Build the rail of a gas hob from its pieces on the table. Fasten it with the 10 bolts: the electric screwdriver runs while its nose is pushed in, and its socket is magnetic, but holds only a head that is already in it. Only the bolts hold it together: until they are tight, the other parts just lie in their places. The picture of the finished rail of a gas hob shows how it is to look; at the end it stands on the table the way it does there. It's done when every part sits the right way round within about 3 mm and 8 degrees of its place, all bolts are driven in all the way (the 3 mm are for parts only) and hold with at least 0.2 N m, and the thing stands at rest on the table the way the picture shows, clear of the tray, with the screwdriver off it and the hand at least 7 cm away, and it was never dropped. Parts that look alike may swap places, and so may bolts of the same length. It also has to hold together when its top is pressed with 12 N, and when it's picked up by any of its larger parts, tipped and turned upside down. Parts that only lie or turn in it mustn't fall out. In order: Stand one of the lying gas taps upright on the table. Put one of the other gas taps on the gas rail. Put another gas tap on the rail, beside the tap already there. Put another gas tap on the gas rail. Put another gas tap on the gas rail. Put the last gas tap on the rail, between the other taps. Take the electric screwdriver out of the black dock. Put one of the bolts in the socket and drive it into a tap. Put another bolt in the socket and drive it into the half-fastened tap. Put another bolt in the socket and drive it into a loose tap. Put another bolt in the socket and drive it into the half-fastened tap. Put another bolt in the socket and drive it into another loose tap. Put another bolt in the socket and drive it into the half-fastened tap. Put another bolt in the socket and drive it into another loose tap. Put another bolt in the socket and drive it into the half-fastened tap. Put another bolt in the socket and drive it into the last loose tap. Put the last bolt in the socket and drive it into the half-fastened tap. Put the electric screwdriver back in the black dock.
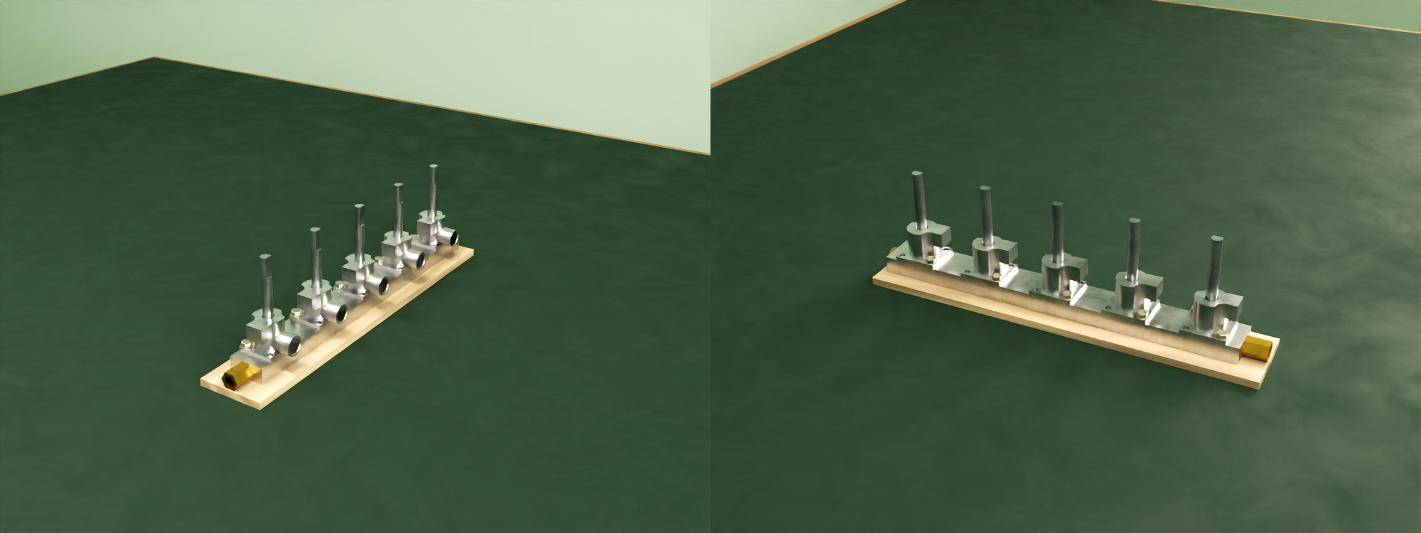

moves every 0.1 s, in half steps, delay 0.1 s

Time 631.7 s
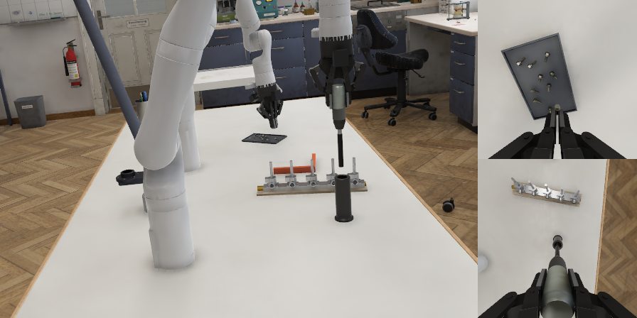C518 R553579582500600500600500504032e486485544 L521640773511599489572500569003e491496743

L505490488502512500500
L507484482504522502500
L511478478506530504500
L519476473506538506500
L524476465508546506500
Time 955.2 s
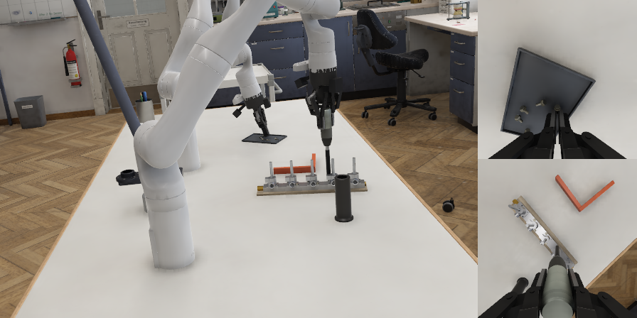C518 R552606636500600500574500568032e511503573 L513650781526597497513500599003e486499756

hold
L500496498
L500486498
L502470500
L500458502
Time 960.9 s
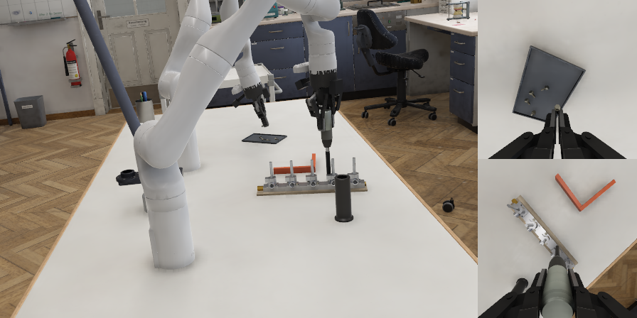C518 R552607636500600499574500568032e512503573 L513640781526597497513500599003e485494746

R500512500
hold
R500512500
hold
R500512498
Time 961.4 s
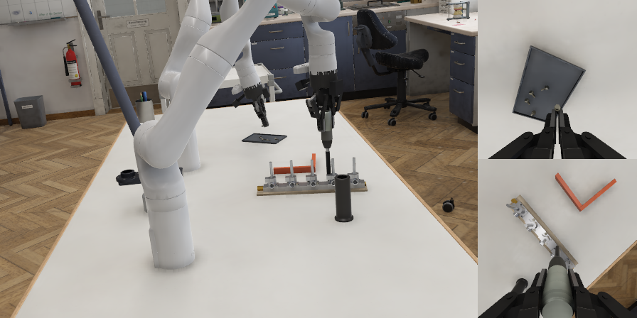C518 R552608636500600499574500568032e512504573 L513640781526597497513500599003e485494746

hold
R500512498
hold
R500512500
hold
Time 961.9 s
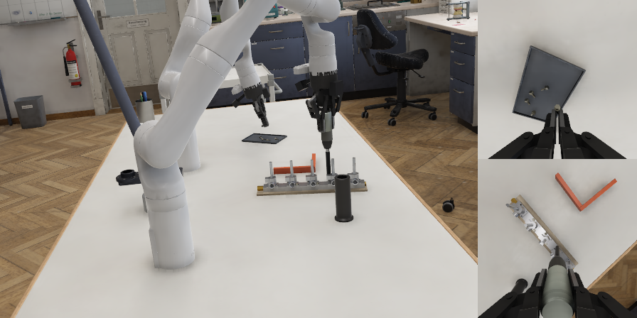C518 R552608636500600499574500568032e512504573 L513640781526597497513500599003e485494746

hold
R498512500
hold
R500512498
R500512498
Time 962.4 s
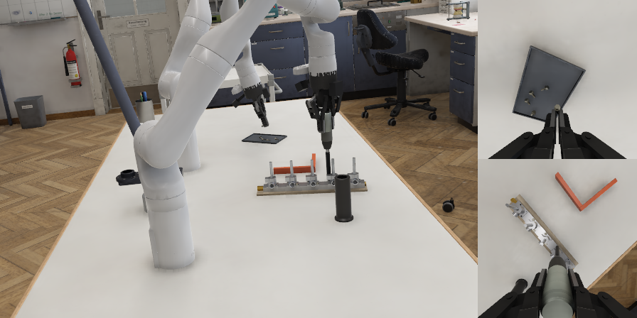C518 R552608636500600499574500568032e512504573 L513640781526597497513500599003e485494746

R500514498
hold
hold
R500514500
hold
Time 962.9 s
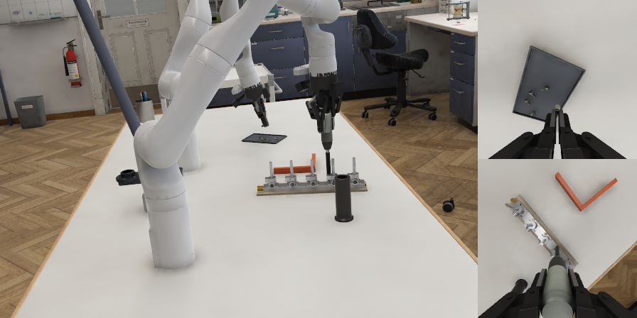C518 R552609636500600499574500568032e512504573 L513640781526597497513500599003e485494746

hold
hold
R500514498
R500514498
hold
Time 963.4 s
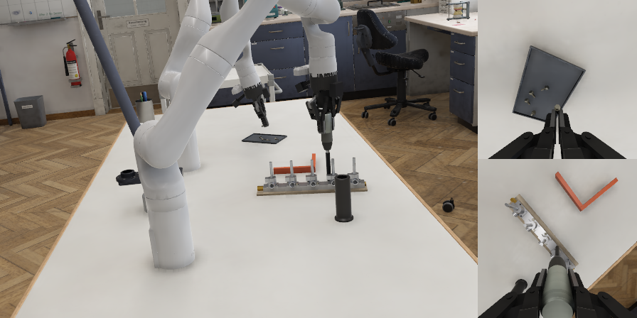C518 R552609636500600499574500568032e512504573 L513640781526597497513500599003e485494746

R500514500
hold
hold
R500514498
hold
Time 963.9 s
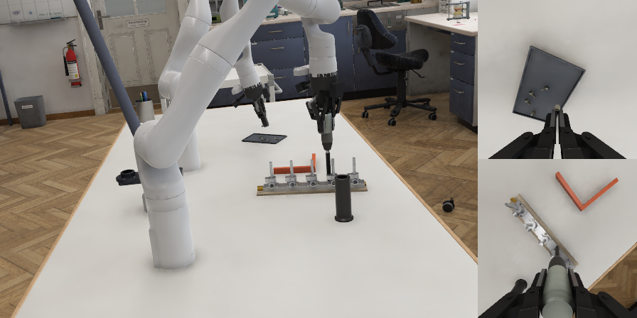C518 R552609636500600499574500568032e512504573 L513640781526597497513500599003e485494746

hold
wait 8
Re496498508
hold
hold
hold
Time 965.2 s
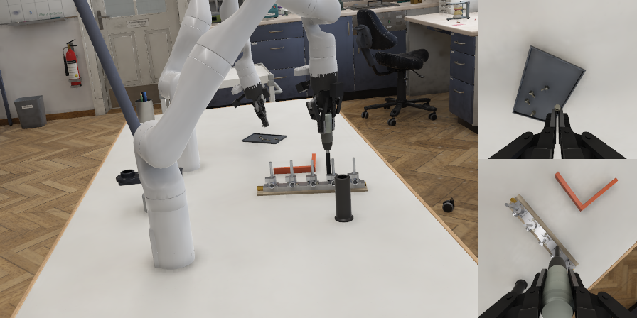C518 R552609636500600500574500568032e511503574 L513640781526597497513500599003e485494746

hold
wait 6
R498502500
R498482500
R500476500
R500484500
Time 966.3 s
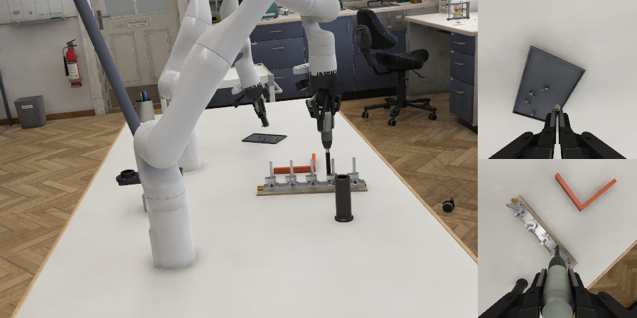C518 R552607636500600500574500568032e510502573 L513640781526597497513500599003e485494746

hold
hold
hold
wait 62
L500500496500504500500
L502498492500510500500
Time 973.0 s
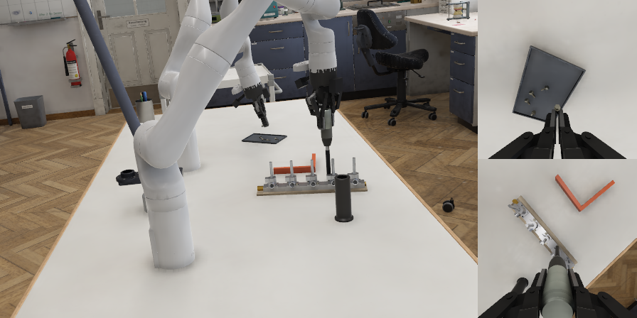C518 R552606636500600500574500568032e510502573 L513640781526597497514500599003e485494746

L505496486500518502500
L509494480502528504500
L513496469504538508500
R500498500 L516496461504546508500
L518496457504552508500
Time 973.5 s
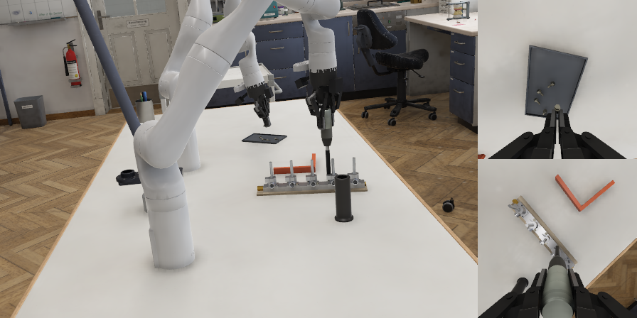C518 R552606636500600500574500568032e510502573 L516639774520598492541499591003e487494742

L518496459506556508500
L520496457506560510500
L522496457508560508500
L522498457508560508500
L522496455510560506500
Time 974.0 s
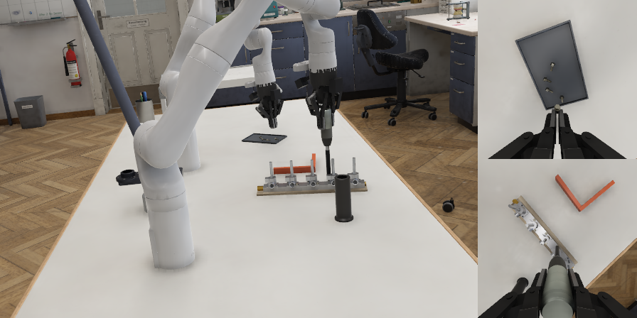C518 R552606636500600500574500568032e510502573 L521638763507599490582500557003e491493734

L520494455510560504500
L520492451510558502500
L520492453510558502500
L522492455512558503500
L522494455510560500500
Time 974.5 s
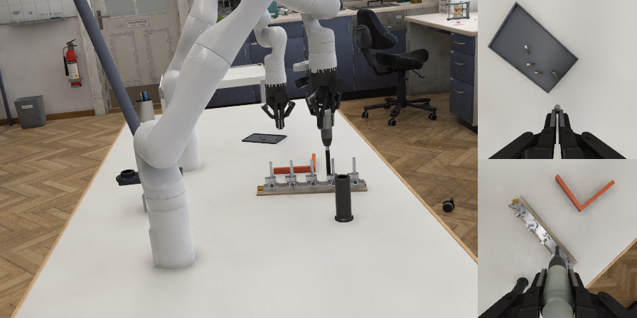C518 R552606636500600500574500568032e510502573 L527636751501600498600499506003e492492723

L522496453510560498500
L520496455510558496500
L522496453510558496500
L522494455510560496500
L520494453510560494500
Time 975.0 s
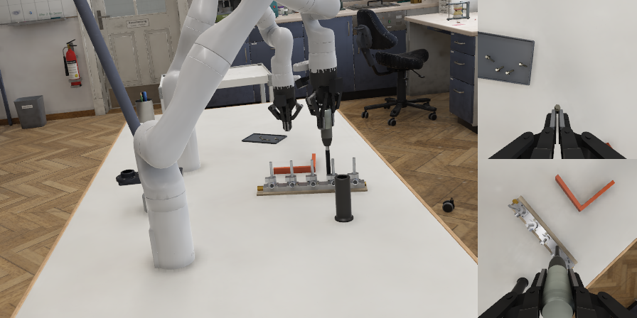C518 R552606636500600500574500568032e510502573 L532635738504600506588500452003e490490715

L520494453508558492500
L520496455508558492500
L518494455506560492500
L522492455504560490500
R500494500 L522492455504558490500
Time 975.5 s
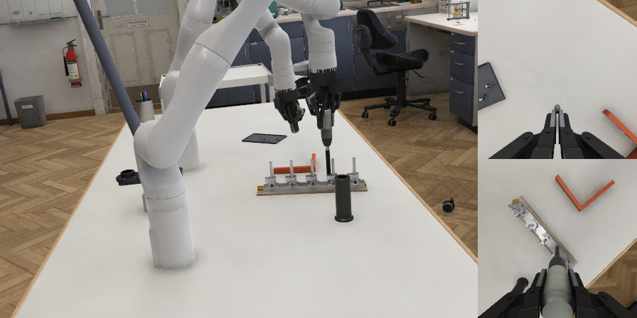C518 R552606636500600500574500568032e510502573 L538633726515599508549500413003e485487713

R500490500 L524494457504558490500
R500478500 L524494455502560490500
R500470500 L522494453500560490500
R500454500 L522494453499558488500
R500442498 L524494455497558488500
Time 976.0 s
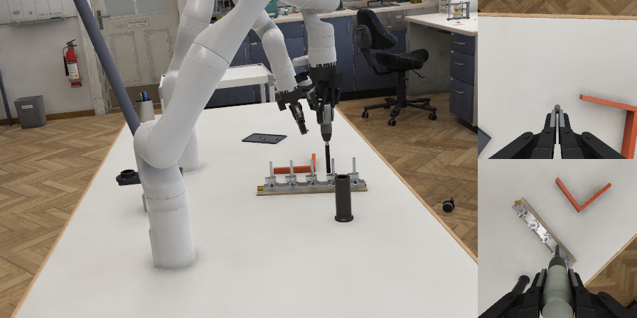C518 R552600636500600500574500568032e509501573 L544632714527596500497500400003e483487718

R500430500 L524494455496560490500
R502430502502502500500 L524494451494560490500
R502438508506502500500 L522498451492560492500
R504448510510502500500 L520498455492560492500
R505464512516502499500 L518498455492558492500
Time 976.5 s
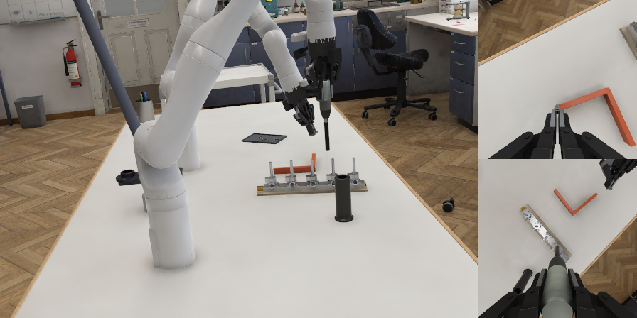C518 R552583637501600504574497567032e505498570 L550630702530594481445500417003e485491736

R509476516522502499500 L518496453490558492500
R511490521528500499500 L518496453490560494500
R511504525532500498500 L518496455488560495500
R513510527534502498500 L520496453488560497500
R511510529534500498500 L520496451488558497500
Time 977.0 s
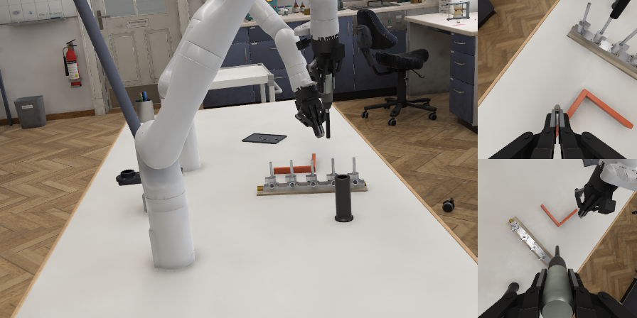C518 R555582643502596529575479563032e504495559 L555629689519589460409500458003e493506759

R511514527530500497500 L520494453490556500500
R509518524528498495500 L518496459490552500500
R507520522522498497500 L516496467492544502500
R505520518516498499500 L509498472494534502500
R503520514510500498500 L507498480494524502500
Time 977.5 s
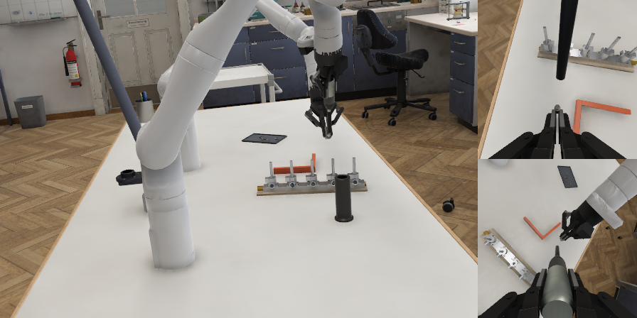C518 R557587649504587549573465558032e507496551 L559627679500586449400500500003e507524768

R503516512506500498500 L503500488496514500500
R502510508 L502500494498506500500
R500506506 L500500496500502500500
R500502504 L500500500
hold
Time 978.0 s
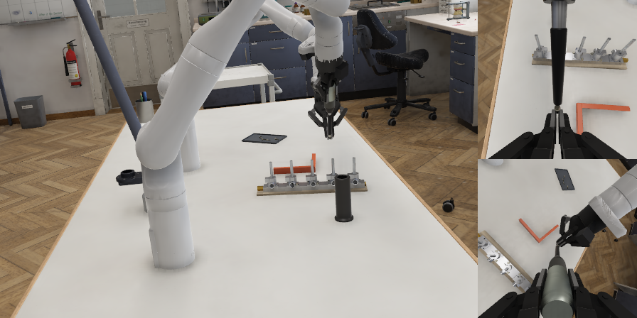C518 R557589652504586551573463557032e509497551 L559627678496585447400500507003e509527768

hold
R500498500502500500500
hold
hold
hold
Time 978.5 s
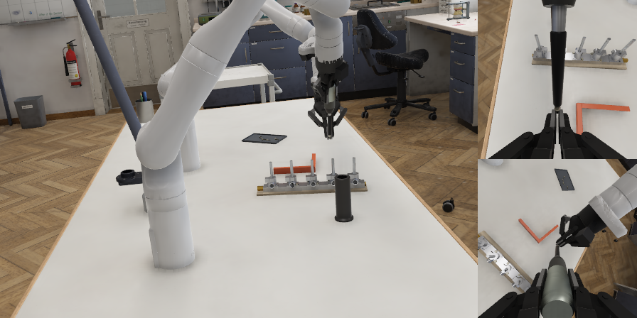C518 R557590652504586551573462557032e509497551 L559627678496585447400500507003e509527768

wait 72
R500500502
R500504504
R502506504
R502506502
R502502502
R498500504
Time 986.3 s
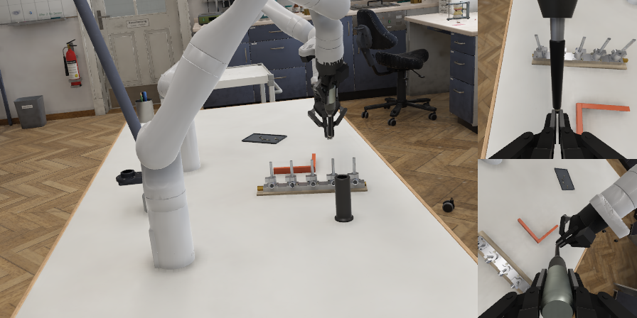C518 R558591652504586551573462557032e510498551 L559627678496585447400500507003e509527768

hold
R496500500
R498502498
R502502496
R506500500
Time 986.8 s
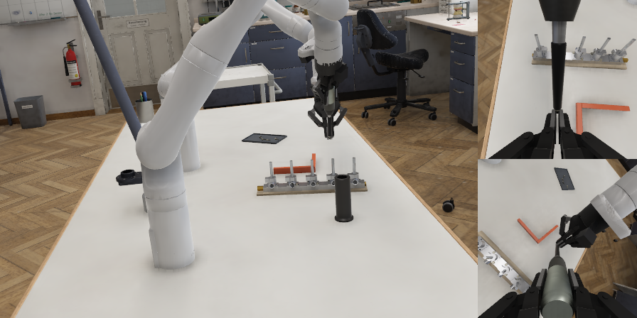C518 R557591652505585552573462557032e509497551 L559627678496585447400500507003e509527768

R504500504
R500498506
R496500504 L500498500
hold
R500502500
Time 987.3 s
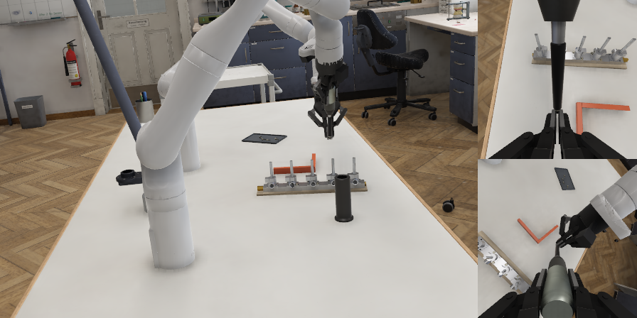C518 R557591653505586551573462557032e510498552 L559627678496585448400499507003e509527768

hold
R500502500
hold
hold
hold
Re510506492
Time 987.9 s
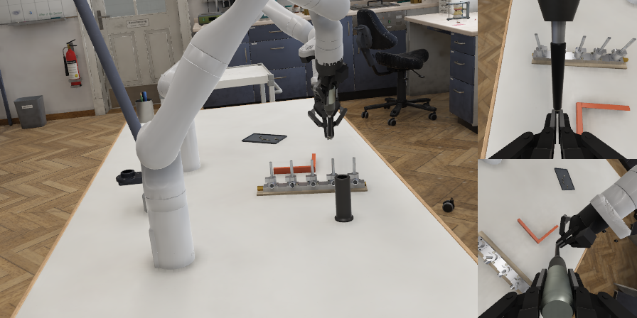C518 R557591653504586551573462557032e510498552 L559627678496585448400500507003e509527768

hold
hold
hold
hold
hold
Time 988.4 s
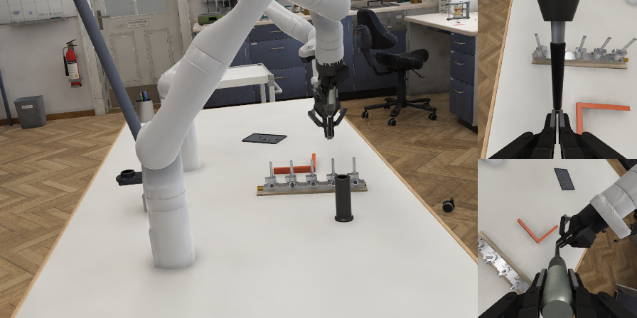C518 R558591653504586552573462557032e511499550 L559627678496585448400500507003e509527768

hold
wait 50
R500504502
R500506504
R500510506
R500512506
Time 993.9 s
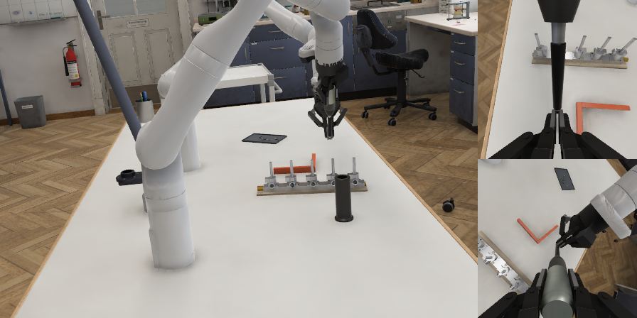C518 R557592653504586551573462557032e511499551 L559627678496585448400500507003e509527768

hold
R500508502
R500508502
R500504502
R500500500
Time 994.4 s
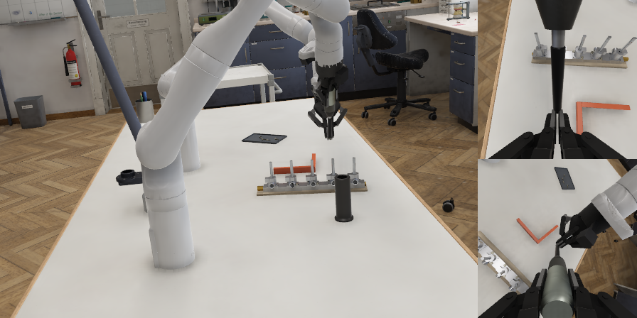C518 R558593654504586552573462557032e512499551 L559628678496585448400500507003e509527768

R498494498
hold
R500498500
hold
hold
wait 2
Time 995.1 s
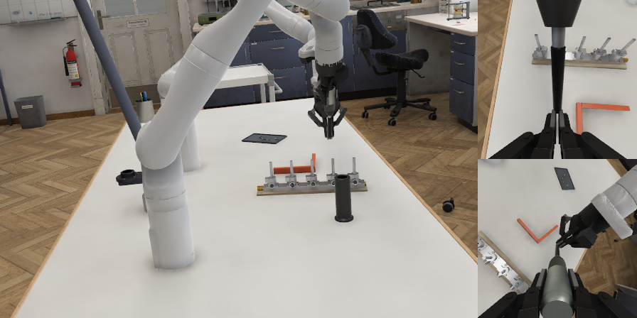C518 R557592653504586551573462557032e511499551 L559627678496585448400500507002e509527768

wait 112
L500500500500500500514
L500500498500500500508
hold
L500500500
hold
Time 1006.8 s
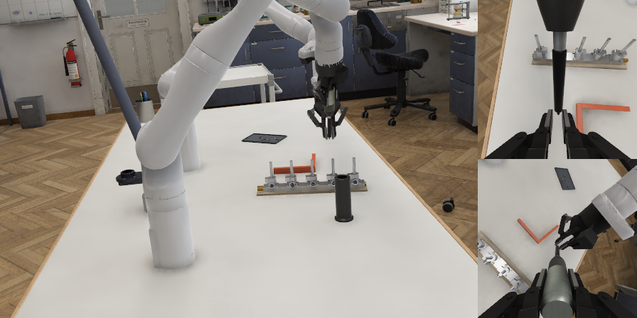C518 R557592653504586551573462557032e511499551 L559627677496585447400500507014e509527768

hold
hold
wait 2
R500496498 L500498502
R500494496 L500492504
R500488492 L500486508
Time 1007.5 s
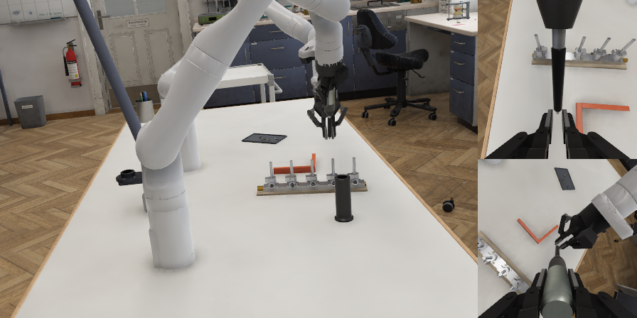C518 R557592653504586551573462557032e511498550 L559626678496585447400500507014e509527768

R501484488498500500500 L501480514500496500500
R501478484494500502500 L499480520502490500500
R499476478490502502500 L495480526504482500500
R497474470484502501500 L491486530504472500500
R498474464480502503500 L490490534504462500495
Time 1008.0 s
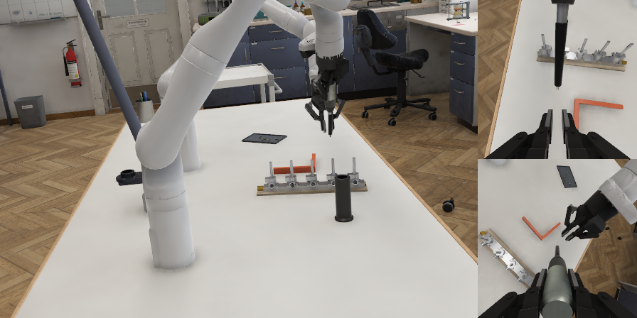C518 R557586648504589545574467559032e507496551 L559622683503586449400500494014e501519769

R502478458474502503500 L488498535506454502500
R502484456470500503500 L486504535508448502500
R500486458468500502500 L484508537508444502500
R502488456466500502500 L484506539508442502500
R502496460468500502500 L484506537508442502500
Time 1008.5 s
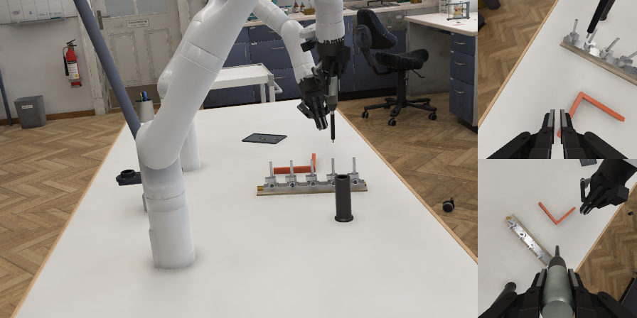C518 R557582636502598520575486565032e506496560 L555623693522589461414499448008e487502759

R502506466472498503500 L482506535508442504500
R501524472476498503500 L480508537508442506500
R503536478482498501500 L480508537508442506500
R503546488488498499500 L480508537506444506500
R500550494 L482506535506446506500
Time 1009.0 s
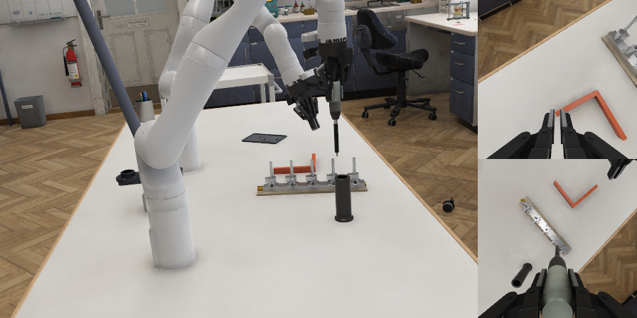C518 R558590630500600501574499567032e509500568 L550625704533593483457498410008e480489736

R500548498 L482506535506446506500
R502544498498500500500 L484506533504448506500
R500536500 L482508533504448508500
R496526500 L482506533504446508500
R498518500 L480506533502446508500
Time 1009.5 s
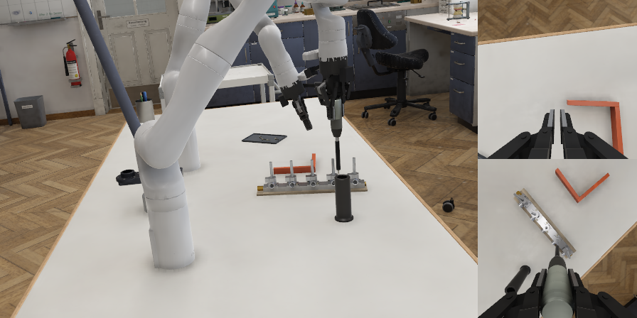C518 R558599630500600499574500567032e511502569 L546627712531595499500499400008e478485718

R500510500 L480508535502444510500
L480510535500444510500
R500500500 L480510533500442510500
L478512535498442510500
L478510533498442508500
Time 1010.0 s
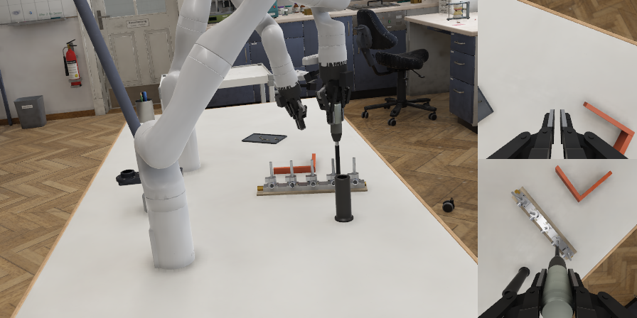C518 R558601629500600499574500567032e512502569 L541629721521597510550498414008e481486708

L478510535498442508500
L479510531496444508500
L480510533494444506500
L480508533494444506500e520508507
L480510533494442506500
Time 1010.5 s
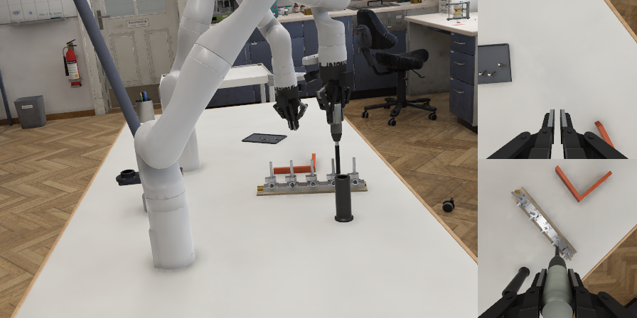C518 R558601629500600499574500567032e512502569 L535632730508599513587499451008e485488706

L482508535494442504500
L482506535492442502500
L480506535492442502500
L480508533492444502500
L482508535490444500500
